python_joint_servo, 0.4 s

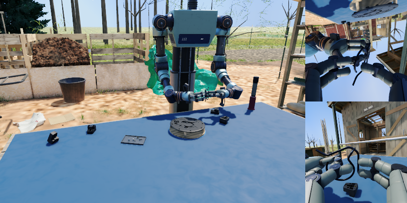R joints -9 -4 78 114 -57 -31, 481 -33 922, 63 75 17, 77 -64 -4, 9, tips 0 -15 130, 12 12 131, -12 11 131. L joints -4 -2 76 98 -75 149, 441 -2 914, 29 -95 6, 93 30 20, 17, tips 0 17 129, 12 -16 130, -12 -17 130. Torso joints 796. Base. Camera 1616 -536 1289, -94 15 -32, 16 99 0
right.servo_j([-0.160, -0.068, 1.360, 1.985, -1.001, -0.543])
right.gripper.move(0.009)
right.move_thumb(0.000, -0.015, 0.130)
right.move_index(0.012, 0.012, 0.131)
right.move_middle(-0.012, 0.011, 0.131)
left.servo_j([-0.065, -0.031, 1.334, 1.705, -1.303, 2.601])
left.gripper.move(0.017)
left.move_thumb(0.000, 0.017, 0.129)
left.move_index(0.012, -0.016, 0.130)
left.move_middle(-0.012, -0.017, 0.130)
torso.move(0.796)
base.move(0.000, 0.000, 0.000)

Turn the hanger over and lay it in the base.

right.gripper.move(0.000)
right.move_thumb(0.000, -0.011, 0.127)
right.move_index(0.012, 0.008, 0.129)
right.move_middle(-0.012, 0.007, 0.128)
left.servo_j([-0.069, -0.020, 1.338, 1.715, -1.306, 2.601])
left.gripper.move(0.022)
left.move_thumb(0.000, 0.020, 0.130)
left.move_index(0.012, -0.020, 0.130)
left.move_middle(-0.012, -0.020, 0.130)
